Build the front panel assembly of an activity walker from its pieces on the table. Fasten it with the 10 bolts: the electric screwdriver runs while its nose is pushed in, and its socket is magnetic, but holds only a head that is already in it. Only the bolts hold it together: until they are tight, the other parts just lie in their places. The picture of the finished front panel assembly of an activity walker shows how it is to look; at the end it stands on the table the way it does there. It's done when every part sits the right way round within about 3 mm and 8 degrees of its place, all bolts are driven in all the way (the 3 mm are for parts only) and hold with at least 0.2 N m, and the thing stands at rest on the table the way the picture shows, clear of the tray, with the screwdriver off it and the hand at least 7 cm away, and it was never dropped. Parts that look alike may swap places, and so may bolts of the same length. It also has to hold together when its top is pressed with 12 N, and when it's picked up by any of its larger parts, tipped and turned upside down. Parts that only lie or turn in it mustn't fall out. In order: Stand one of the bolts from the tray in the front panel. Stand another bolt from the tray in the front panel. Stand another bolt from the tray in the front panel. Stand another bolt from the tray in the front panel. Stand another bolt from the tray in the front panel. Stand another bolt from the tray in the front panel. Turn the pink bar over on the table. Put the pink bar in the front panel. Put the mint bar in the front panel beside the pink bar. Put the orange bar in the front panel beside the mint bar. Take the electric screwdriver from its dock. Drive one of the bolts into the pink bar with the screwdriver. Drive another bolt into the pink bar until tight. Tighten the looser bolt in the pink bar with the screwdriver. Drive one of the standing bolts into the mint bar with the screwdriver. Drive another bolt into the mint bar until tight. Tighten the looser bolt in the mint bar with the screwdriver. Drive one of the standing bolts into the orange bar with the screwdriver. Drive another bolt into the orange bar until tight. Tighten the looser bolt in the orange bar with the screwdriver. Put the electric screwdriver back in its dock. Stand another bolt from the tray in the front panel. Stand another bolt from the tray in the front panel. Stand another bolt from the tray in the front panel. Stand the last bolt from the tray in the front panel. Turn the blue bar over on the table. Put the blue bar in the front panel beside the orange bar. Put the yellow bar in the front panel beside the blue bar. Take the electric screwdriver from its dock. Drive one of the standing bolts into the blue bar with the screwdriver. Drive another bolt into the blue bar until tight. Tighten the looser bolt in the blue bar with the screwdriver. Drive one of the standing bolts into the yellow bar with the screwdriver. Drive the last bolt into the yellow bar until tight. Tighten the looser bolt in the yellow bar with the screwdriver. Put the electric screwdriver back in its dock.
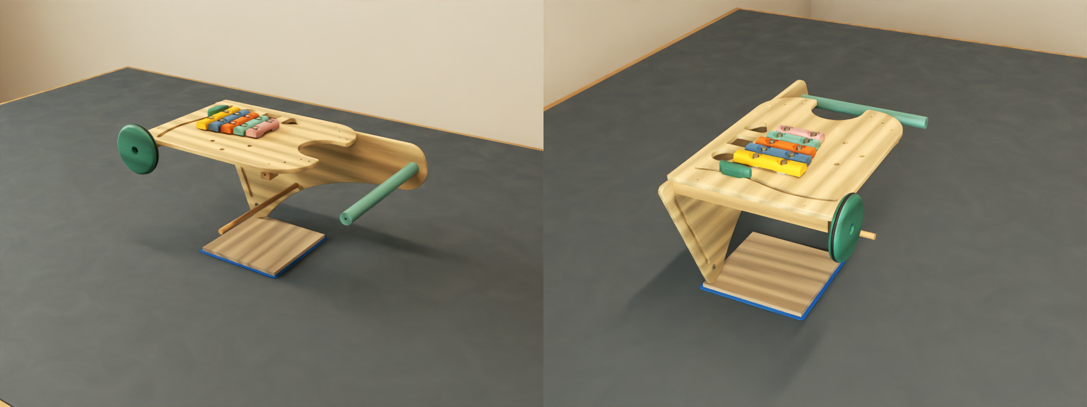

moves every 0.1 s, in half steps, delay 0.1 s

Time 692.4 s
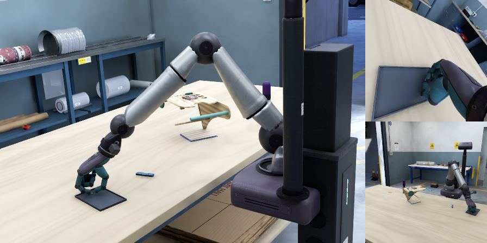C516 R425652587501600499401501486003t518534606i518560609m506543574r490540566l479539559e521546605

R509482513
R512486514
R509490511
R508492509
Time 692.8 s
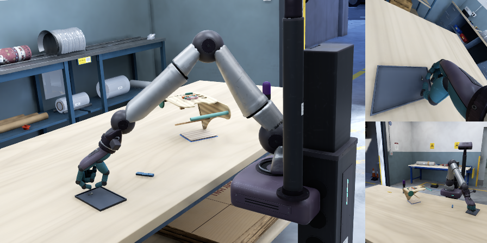C516 R426649590501600499401501486002t518534606i518559608m506543574r490540566l479539559e524545607

hold
hold
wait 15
R503492501500502500500
R503464501500512500500
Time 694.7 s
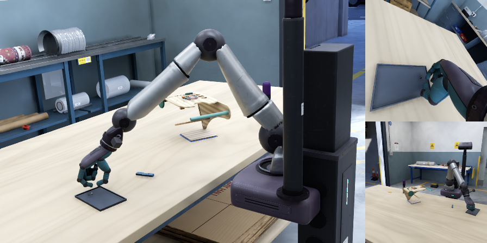C516 R427649590501600499401501486002t518534606i518559608m506543574r490540566l479539559e525544607

R502436499500524500500
R502410496500540500500
R502398496502554499500
R501392494500562500500
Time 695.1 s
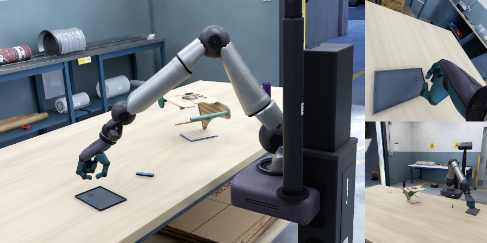C516 R427641590501600499400501498002t518534606i518559608m506543574r490540566l479539559e529541601

R500388493500564500500
R501388494501564502500
R499398496503564501500
R498442494503566501500
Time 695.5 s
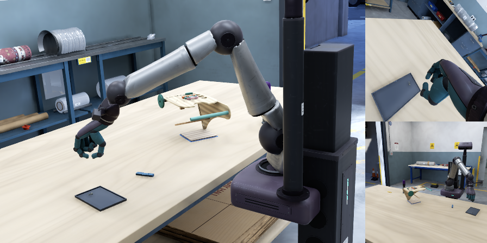C516 R426620589501600499408501539002t518534606i518559608m506543574r490540566l479539559e537537584

R496494491502566499500
R499550491502564499500
R502582492500564500500
R503600493500564500500
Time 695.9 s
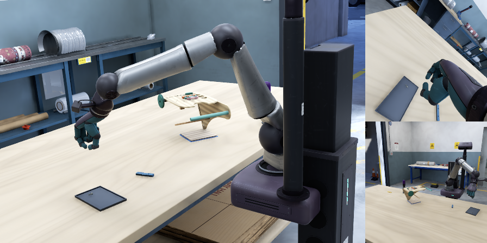C516 R426620588501600499430501571002t518534606i518559608m506543574r490540566l479539559e531541575

R501604494500564500500
R499600496502562499500
R501594497502556499500
R502576499500544500500
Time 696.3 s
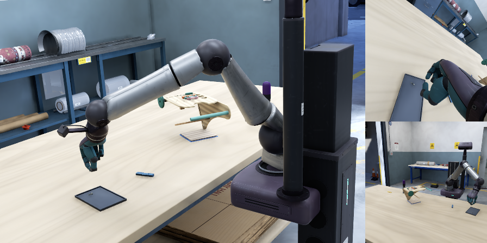C516 R426635587501600499457501590002t518534606i518559608m506543574r490540566l479539559e523549568

R503558498500528500500
R503534498501516502500
R504520499
hold
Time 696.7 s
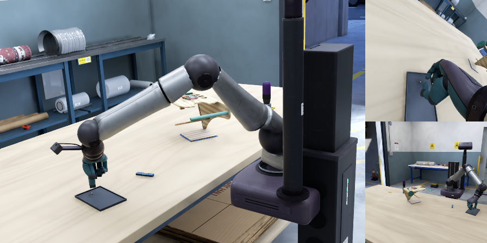C516 R426647586500600500477500597002t518534606i518559608m506543574r490540566l479539559e515558563

hold
hold
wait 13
R500502500
R498508501
